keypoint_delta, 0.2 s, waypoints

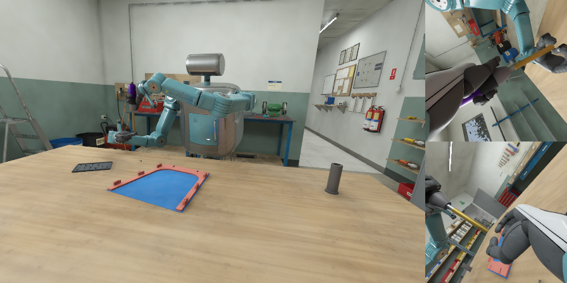R -369 207 919, 97 -19 -16, -16 0 -99, 5, tips 17 32 106, 18 61 108, 6 44 74. L -423 51 909, -92 36 -17, 17 -3 -98, 0, tips 66 -95 79, 21 -30 77, 5 -27 63. Base. Camera 353, 1 24 97, 100 -4 0

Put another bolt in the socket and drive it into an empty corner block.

R496501501500502498500502498t500500500i500500500m500500499 L500479501501502494499502502t499500501i500499493m500495495 B500500500
